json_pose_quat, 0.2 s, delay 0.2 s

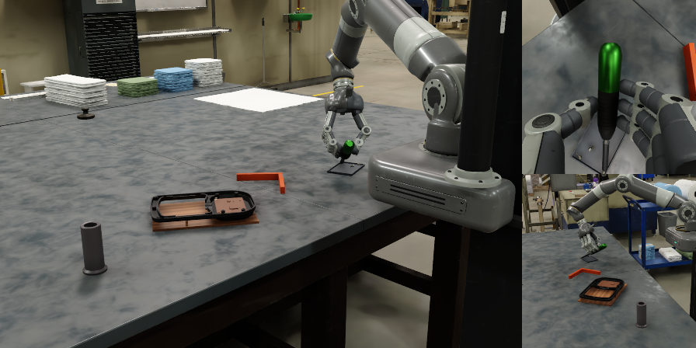R 555 -264 86, -37 35 -86, 70 72 -1, 24, tips 0 -26 175, 30 21 178, 0 22 178, -30 22 178. Base. Camera -533 1065 542, 70 -64 -30, -68 -73 -1
{"arm": {"position": [0.555, -0.264, 0.086], "rotation": [0.246, -0.363, -0.893, -0.096], "gripper": 0.024, "thumb": [0.000, -0.026, 0.175], "index": [0.030, 0.021, 0.178], "middle": [0.000, 0.022, 0.178], "ring": [-0.030, 0.022, 0.178]}, "base": [0.000, 0.000, 0.000]}

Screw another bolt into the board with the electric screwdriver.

{"arm": {"position": [0.562, -0.265, 0.087], "rotation": [0.246, -0.382, -0.885, -0.103], "gripper": 0.009, "thumb": [0.000, -0.004, 0.167], "index": [0.030, 0.008, 0.173], "middle": [0.000, 0.010, 0.174], "ring": [-0.030, 0.009, 0.174]}}
